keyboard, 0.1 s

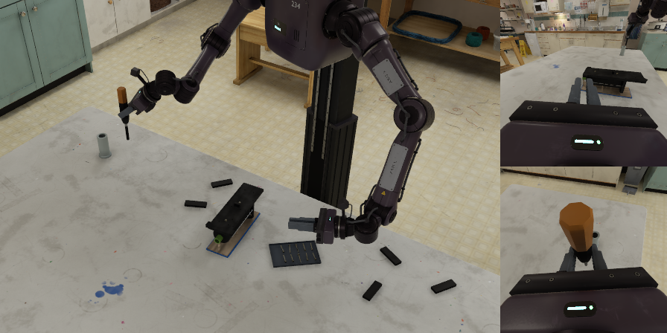R -423 1099 1737, -75 64 15, 19 0 98, 28. L 138 1164 1250, -97 10 20, 21 10 97, 10. Base. Camera 1332, 1 61 79, 100 -1 0

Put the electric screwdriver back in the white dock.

R> a12 w6 x28
